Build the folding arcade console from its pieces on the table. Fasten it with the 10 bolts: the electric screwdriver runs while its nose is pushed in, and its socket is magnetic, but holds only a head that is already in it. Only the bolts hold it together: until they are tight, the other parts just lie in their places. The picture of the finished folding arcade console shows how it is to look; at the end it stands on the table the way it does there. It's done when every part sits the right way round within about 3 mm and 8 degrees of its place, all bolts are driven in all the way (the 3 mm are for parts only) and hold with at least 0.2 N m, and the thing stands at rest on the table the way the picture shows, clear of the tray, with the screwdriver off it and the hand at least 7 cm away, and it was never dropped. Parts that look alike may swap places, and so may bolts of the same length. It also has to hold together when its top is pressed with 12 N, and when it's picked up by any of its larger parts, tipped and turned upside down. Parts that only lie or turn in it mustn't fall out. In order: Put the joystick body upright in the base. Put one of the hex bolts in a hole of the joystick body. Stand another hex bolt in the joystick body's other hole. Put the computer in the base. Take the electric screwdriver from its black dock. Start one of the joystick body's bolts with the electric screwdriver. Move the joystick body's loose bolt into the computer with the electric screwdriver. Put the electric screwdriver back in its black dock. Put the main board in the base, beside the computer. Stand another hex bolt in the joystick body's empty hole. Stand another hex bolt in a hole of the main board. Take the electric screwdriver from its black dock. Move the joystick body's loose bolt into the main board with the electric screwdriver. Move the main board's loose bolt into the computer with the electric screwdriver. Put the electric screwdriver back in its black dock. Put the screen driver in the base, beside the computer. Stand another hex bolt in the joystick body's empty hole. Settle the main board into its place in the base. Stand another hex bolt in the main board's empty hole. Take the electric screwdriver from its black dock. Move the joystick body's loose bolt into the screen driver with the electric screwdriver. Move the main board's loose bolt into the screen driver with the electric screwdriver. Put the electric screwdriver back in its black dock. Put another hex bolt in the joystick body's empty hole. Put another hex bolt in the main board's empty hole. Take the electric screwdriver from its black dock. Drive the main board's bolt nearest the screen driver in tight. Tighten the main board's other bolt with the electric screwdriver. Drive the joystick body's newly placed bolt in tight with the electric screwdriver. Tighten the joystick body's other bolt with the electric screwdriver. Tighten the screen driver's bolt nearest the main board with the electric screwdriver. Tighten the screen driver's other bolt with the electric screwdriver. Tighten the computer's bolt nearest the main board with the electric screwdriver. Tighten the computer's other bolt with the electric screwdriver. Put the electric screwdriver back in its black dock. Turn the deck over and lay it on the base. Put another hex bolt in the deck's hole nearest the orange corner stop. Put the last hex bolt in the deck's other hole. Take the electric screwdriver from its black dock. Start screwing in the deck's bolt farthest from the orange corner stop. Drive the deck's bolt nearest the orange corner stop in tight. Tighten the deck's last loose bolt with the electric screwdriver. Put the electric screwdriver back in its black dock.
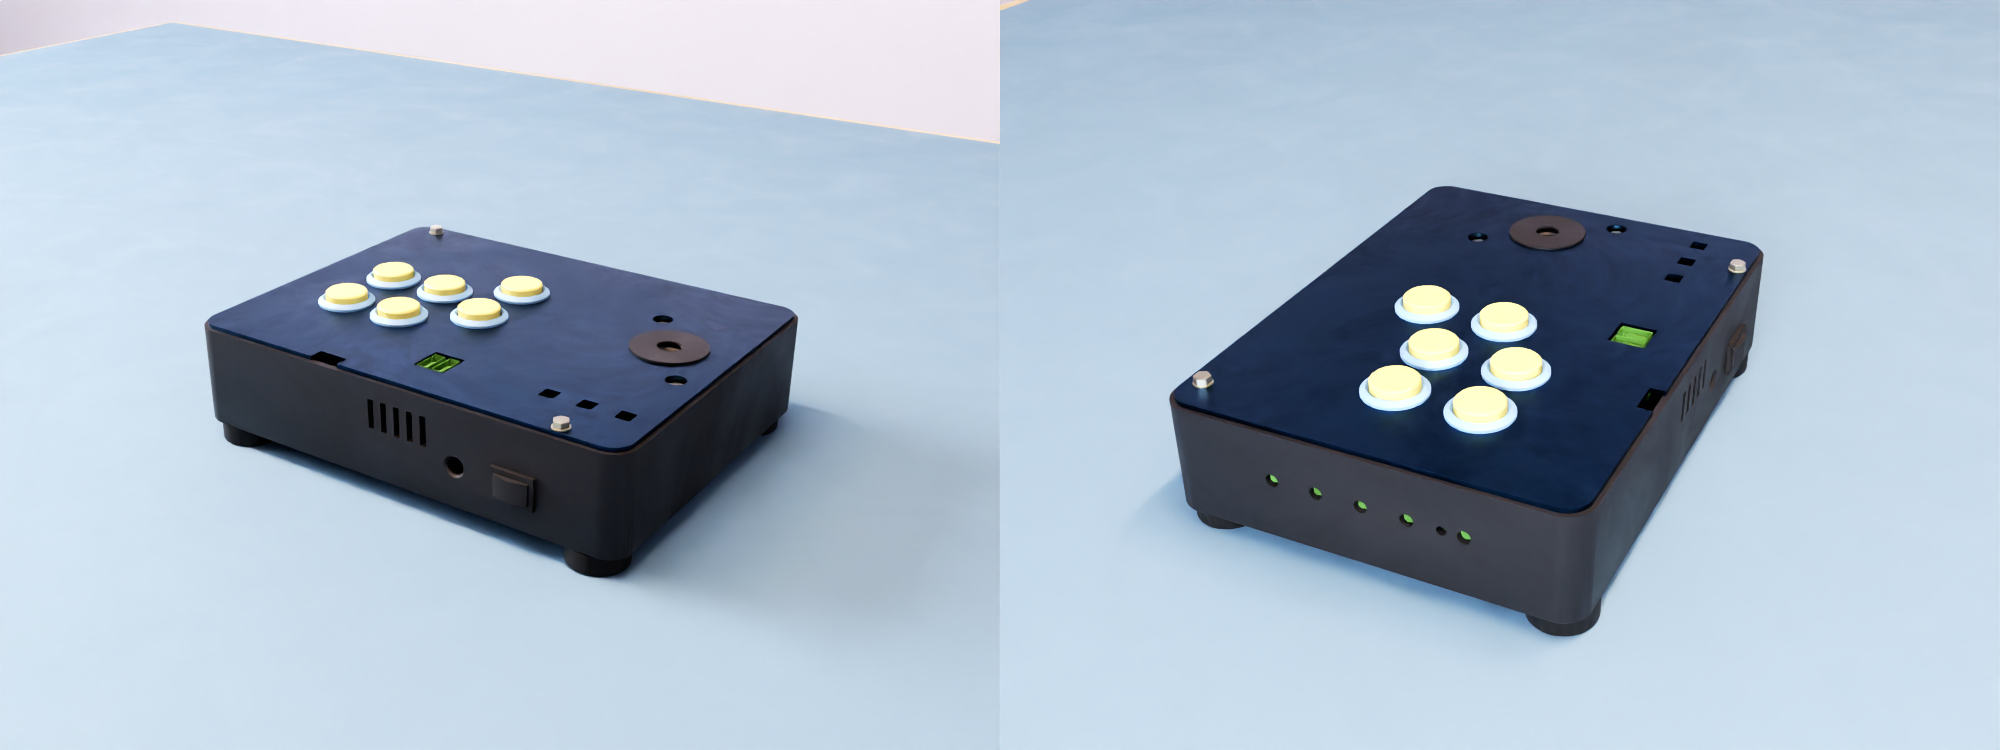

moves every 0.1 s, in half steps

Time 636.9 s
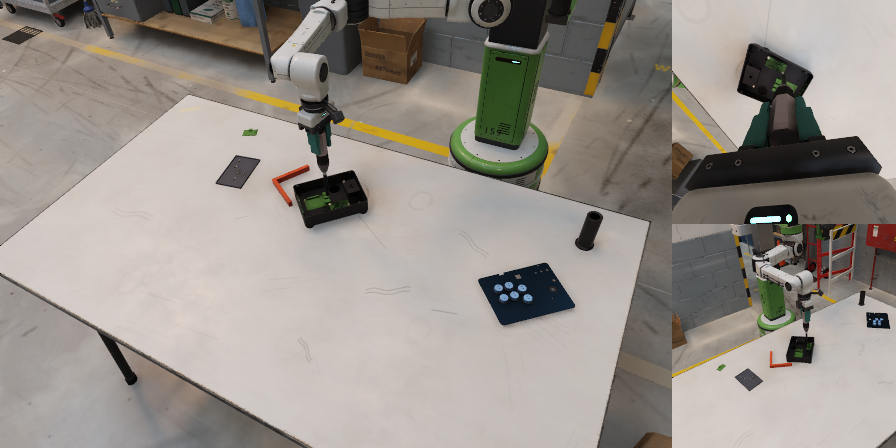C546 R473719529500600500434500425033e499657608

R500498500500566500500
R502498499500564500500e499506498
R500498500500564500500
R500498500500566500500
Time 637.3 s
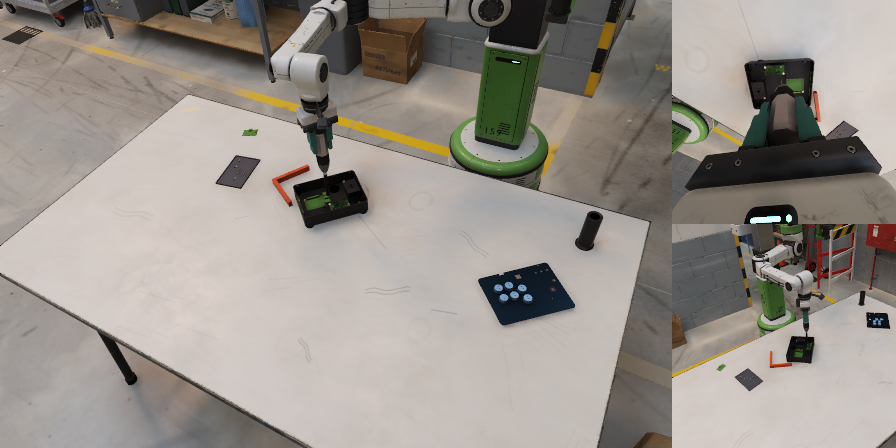C546 R473720529500600500406500465033e498657608

R500496500500566500500
R502494499500566500500
R500496500500564500500
R500496500500564500500
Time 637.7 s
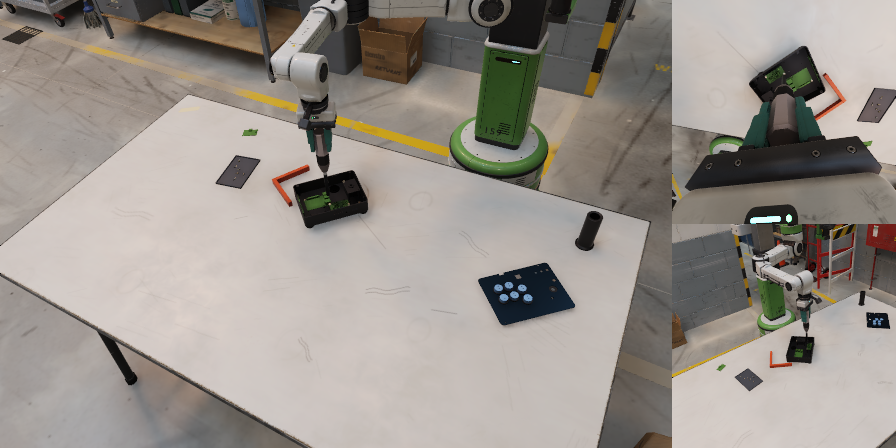C546 R473719529500600500401500513033e498657608

R501496502500566500500
R501496502500566500500
R500498500500566500500
R500498500500564500500
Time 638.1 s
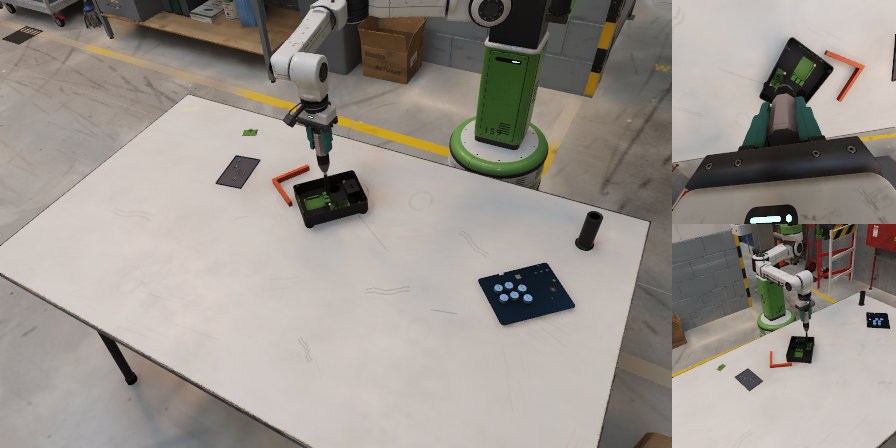C546 R473719529500600500419500558033e498656608

R500496500500564500500
R500496500500566500500
R500496500500566500500
R503496501500566500500e498504501
